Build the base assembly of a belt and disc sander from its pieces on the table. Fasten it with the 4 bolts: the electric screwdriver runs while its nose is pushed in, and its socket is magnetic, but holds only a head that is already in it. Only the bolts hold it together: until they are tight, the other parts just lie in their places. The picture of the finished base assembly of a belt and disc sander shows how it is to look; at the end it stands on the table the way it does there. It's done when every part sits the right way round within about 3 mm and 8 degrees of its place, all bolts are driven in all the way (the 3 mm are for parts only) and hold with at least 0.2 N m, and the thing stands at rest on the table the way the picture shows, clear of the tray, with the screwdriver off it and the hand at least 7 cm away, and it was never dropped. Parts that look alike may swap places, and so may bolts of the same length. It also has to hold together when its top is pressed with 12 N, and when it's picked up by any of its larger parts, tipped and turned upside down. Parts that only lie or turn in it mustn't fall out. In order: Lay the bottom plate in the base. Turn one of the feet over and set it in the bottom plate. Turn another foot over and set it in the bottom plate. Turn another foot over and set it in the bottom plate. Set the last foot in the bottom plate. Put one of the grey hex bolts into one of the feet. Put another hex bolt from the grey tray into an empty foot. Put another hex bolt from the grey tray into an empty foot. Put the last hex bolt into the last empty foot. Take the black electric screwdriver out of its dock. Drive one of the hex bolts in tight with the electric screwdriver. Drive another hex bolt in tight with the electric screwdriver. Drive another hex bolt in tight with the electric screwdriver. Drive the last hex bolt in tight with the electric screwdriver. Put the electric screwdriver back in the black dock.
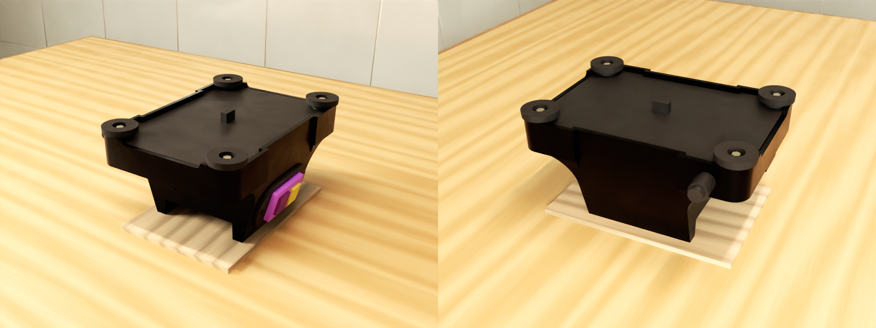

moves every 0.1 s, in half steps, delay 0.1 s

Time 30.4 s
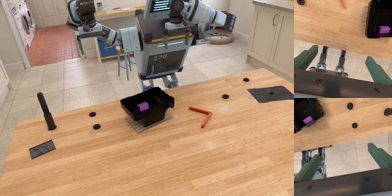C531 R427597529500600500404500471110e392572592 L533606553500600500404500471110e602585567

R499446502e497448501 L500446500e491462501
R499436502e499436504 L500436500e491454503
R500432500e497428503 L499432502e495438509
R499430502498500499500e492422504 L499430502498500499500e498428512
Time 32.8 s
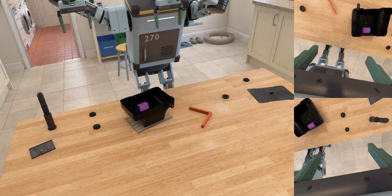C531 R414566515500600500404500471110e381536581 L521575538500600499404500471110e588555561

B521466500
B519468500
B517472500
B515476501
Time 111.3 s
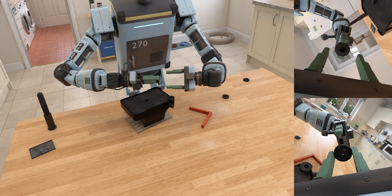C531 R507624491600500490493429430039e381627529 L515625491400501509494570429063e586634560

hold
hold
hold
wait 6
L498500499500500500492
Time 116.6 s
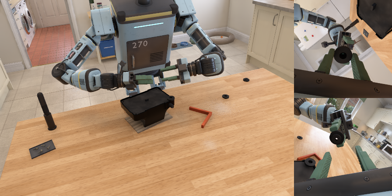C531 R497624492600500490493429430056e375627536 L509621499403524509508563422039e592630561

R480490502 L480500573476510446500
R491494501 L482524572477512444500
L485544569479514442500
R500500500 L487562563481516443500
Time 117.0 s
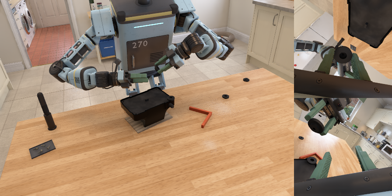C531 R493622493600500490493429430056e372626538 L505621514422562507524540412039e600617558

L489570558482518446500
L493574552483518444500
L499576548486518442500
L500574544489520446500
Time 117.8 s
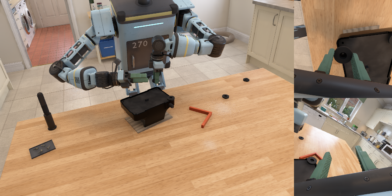C531 R493622493600500490493429430056e372626538 L502651535492600500515501401039e583607543

L500532500
L498520499501500498500
hold
hold
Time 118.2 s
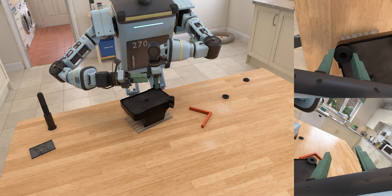C531 R493622493600500490493429430056e372626538 L503658535501600500512499401039e579608542

hold
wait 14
L500502500
L500506500
L498510499
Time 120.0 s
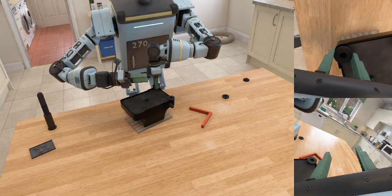C531 R493622493600500490493429430056e372626538 L503658535501600500512499401039e578609542

L498510499
L499508502
L501506503
L503504503
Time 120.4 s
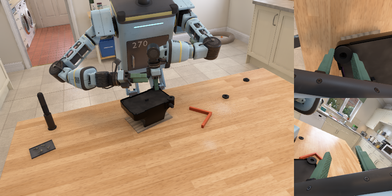C531 R493622493600500490493429430056e372626538 L502660535501600500512500401039e578610543

L501504503
hold
L498504499
L498506499
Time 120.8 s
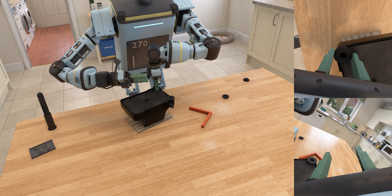C531 R493622493600500490493429430056e372626538 L503661535501600500512500401039e578610543

L500500500
hold
hold
hold
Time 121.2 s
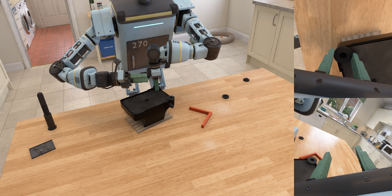C531 R493622492600500490493429430056e372626538 L502661535501600500512500401039e578610543

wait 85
L500500500500500500514
L500500500500500500512
hold
hold
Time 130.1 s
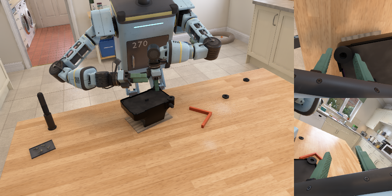C531 R493622493600500490493429430056e372626538 L502661535501600500512500401052e578610543

L500490500
L500474500500498500500
L515462499500488500511
L541460497500474500500
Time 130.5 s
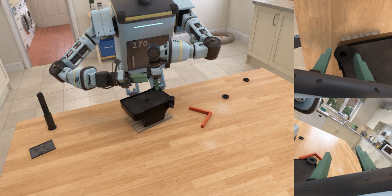C531 R493622493600500490493429430056e372626538 L503658535501600500513500401051e578609542

L571472496500460500500
L592490495500452500500
L602504496500450500500
L608508494500450500500
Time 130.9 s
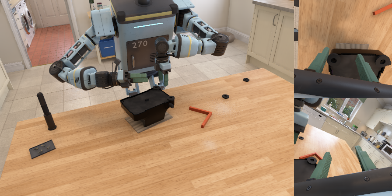C531 R493622493600500490493429430056e372626538 L516653535501600500538499408062e591607548

L606510493500450500500
L606510491500450500500
L604512493500450500500
L601512494500450500500
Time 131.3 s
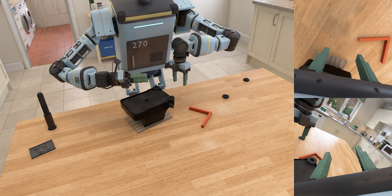C531 R493622493600500490493429430056e372626538 L539654533501600500570499428062e610607563

L600512498499450497500
L602512503499450497500
L603510507500450500500
L604510512500450500500e542478582
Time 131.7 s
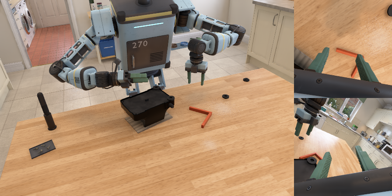C531 R493622493600500490493429430056e372626538 L562657533501600500591499459062e622605580

L604512518500450500500
L602512524500450500500
L598512529500450500500
L596514534500448500500
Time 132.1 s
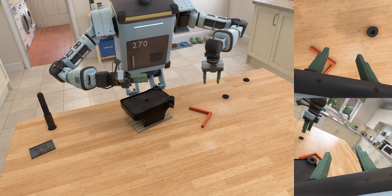C531 R493622493600500490493429430056e372626538 L584659537501600500600499496062e630601598

L594514542501450498500
L592514548501450498500
L590514553500450500500
L586514558500450500500
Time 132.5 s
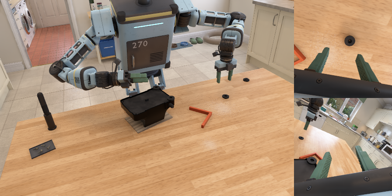C531 R493622493600500490493429430056e372626538 L604662546501600501594499534062e633595616

L583514561500450500500
L578514564500450500500
L574514569500450500500
L572512575500450500500
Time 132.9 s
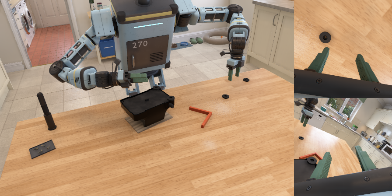C531 R493622493600500490493429430056e372626538 L622666560501600501575499566062e633588631

L573510577501450498500
L571512577501450498500e482468553
L571516577500450500500
L569518576500450500500
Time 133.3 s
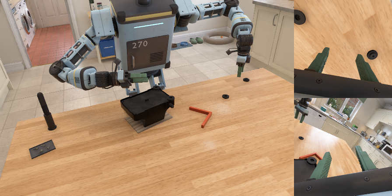C531 R493622493600500490493429430056e372626538 L638668576501600501545499589062e630579644

L570518574500450500500
L567526571500452500500
L556532559500458500500
L535538539500464500500
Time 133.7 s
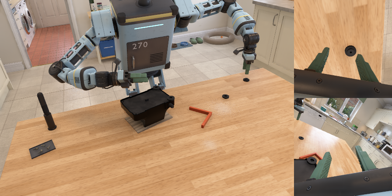C531 R493621493600500490493429430056e372626538 L652673592500600501509499600062e627575650

L516540522501474498500
L506538508501486498500
L499526502
L498512499
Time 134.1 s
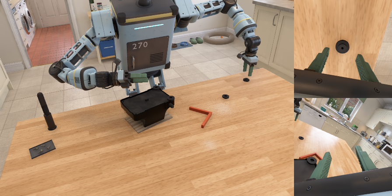C531 R493622493600500490493429430056e372626538 L657681598500600501489499599062e628576648

L500502500500500500500
L500500500
hold
hold
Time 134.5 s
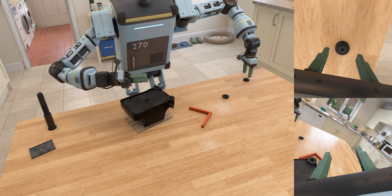C531 R493622493600500490493429430056e372626538 L657682598500600501489499599062e628577647

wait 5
L500506500500500500492
L502518501
L502530501
L502538501
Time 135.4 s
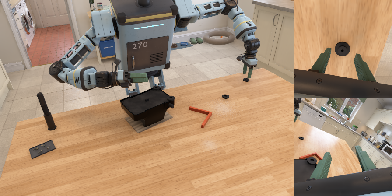C531 R493622493600500490493429430056e372626538 L657685598500600501489499599054e628578647

L502536501
L500528500
L500518500
L500508500
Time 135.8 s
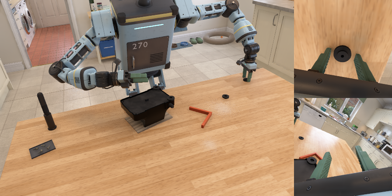C531 R493622493600500490493429430056e372626538 L657692598500600501489499599054e630581643

hold
L500500500500500500460
L500500500500500500460
L500500500500500500460
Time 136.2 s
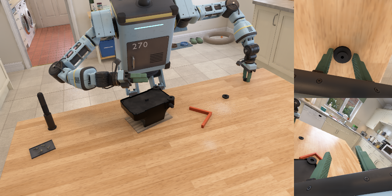C531 R493622493600500490493429430056e372626538 L658692598500600501489499599040e630582643

L500500500500500500490
L500500500500500500490
L500500500500500500490
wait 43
R502500501 L500498500
R513498500 L500484500
R530496499502500501506 L501466498
R549494499513494504500 L499442497499492508500
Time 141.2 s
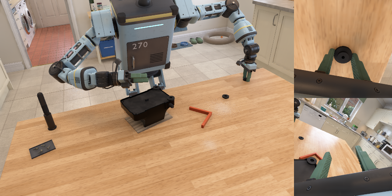C531 R494622493600500490493429430056e372626537 L658691598500600501489499599039e630581644

R563494502528488511500 L496422494496482520500
R569494502540482520500 L482416485493476527500
R572494505549480525500e559450418 L466420476494474530500
R572494505554482529500 L448428461497472533500
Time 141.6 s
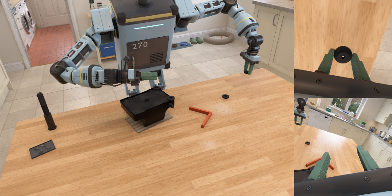C531 R506620493600508500504443418062e380620523 L656676597489599497478500598039e627575649

R572496505552484532500 L430438449499470535500e498504506
R566500505547486530500 L421448440500470538500
R554506510539490528500 L417458434500472538500
R539512511530494523500 L414468429502472539500
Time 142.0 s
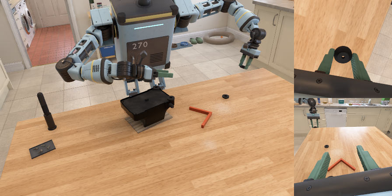C531 R522619494595526519524480405062e396611508 L642662587466594491458494590039e627575650

R525508508520496515500 L413474425504472539500
R513508506510498508500 L413476427508472540500
R505502504503500503500 L412474430509474541500
R500500500 L411472432510476539500
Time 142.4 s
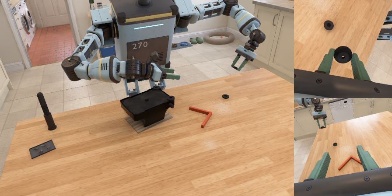C531 R528622496590534527529499404062e405608504 L623656571443581484444476579039e630579644

L413470433510478539500
L416470430512478540500
L417470426513480542500
L417472428513482542500
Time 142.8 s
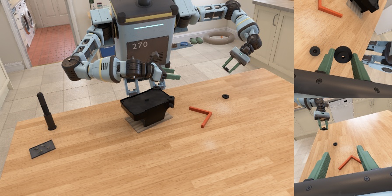C531 R528622496590534527529500404062e405607504 L605650556425563479442453566039e632585637

L416470430516484541500
L413470431518486542500
L413472433518486542500e502538444
L415474433518488542500
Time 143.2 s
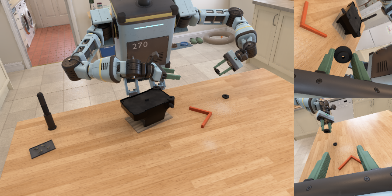C531 R528622496590534527529500404062e405607504 L586643540412540475453429552039e633594625

L417472432520490542500
R500498500 L417470432520494542500
L417470434520496542500
L417468432520496542500
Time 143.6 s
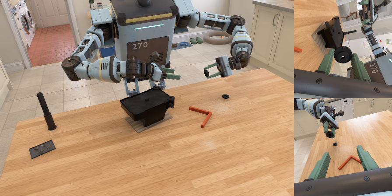C531 R528622496590534527529499404062e405608504 L568637526405515473475411538039e632604612

L418468430521498543500
L421468433520500542500
L426472437518502540500
L434474446518504535500
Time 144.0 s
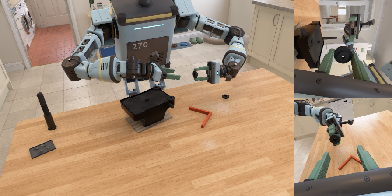C531 R528622496590534527529500404062e405608504 L550630511405488473505403523039e626615596

L443478456515504530500
L455482470511504525500
L466486482507502517500
L479490493503502509500
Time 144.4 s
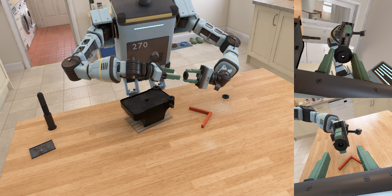C531 R528622496590534527529500404062e405608504 L538625501409469473528405512039e617624584

L491496497
L498500499
L500500500
hold
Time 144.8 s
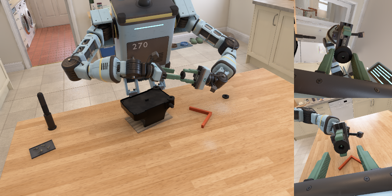C531 R528622496590534527529500404062e405608504 L535624500410466474533406510039e615626582

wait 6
R503502503500500500492
R512506508501500498500e507498498
R521510513501502496500
R529512514501502496500
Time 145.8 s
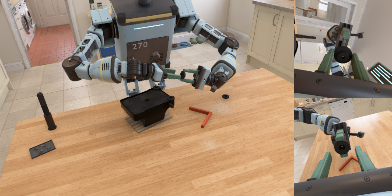C531 R530622497590533527528500404054e405608504 L535624500410466474532406510039e615625582

R529514514
R525510508
R517506506
hold
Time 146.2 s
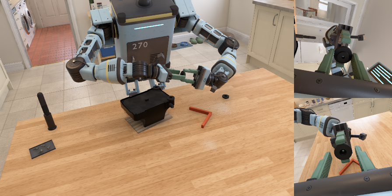C531 R535625500591532526528500404054e410609503 L535624500410466474533406510039e615625582

hold
R498500499501500498460
R500500500501500498460
R500500500500500500460
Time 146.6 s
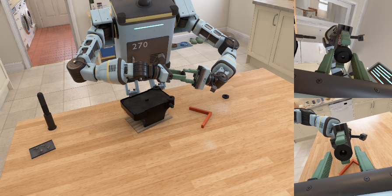C531 R536625500591531526528500404045e410610503 L535624500410466474532406510039e615625582

R499500502500500500490
R499500502500500500490
R499500502500500500490
hold
hold
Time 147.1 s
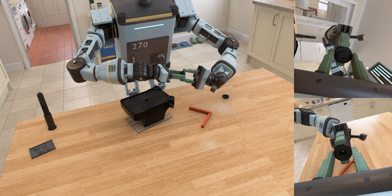C531 R536625500591531526527500404039e410610503 L535624500410466474533406510039e615625582

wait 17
L501500498502498501517
hold
L500500500500500500500
hold
